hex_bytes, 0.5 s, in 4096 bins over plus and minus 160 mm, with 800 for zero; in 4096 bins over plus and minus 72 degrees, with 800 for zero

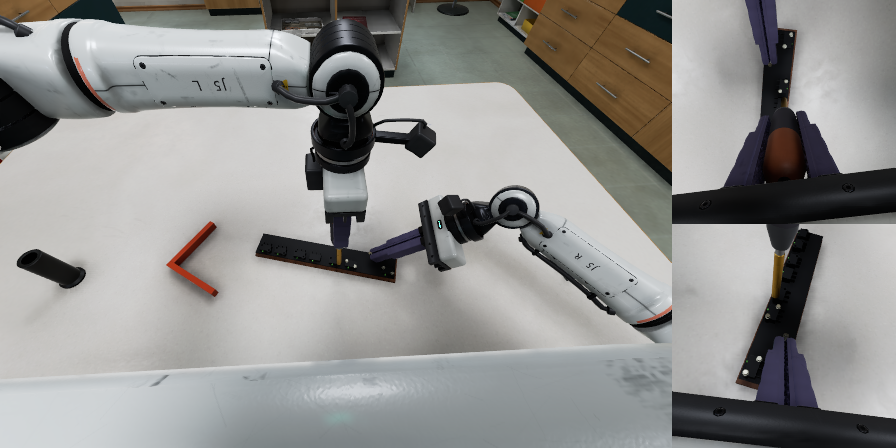R 90 491 252, -72 70 3, 4 -1 100, 2. L 7 368 234, 0 100 0, 5 0 -100, 32. Base. Camera 523, 0 83 56, 100 0 0

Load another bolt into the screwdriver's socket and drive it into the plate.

800800800800800800FFF7FB7FF808800800800D3C800800800
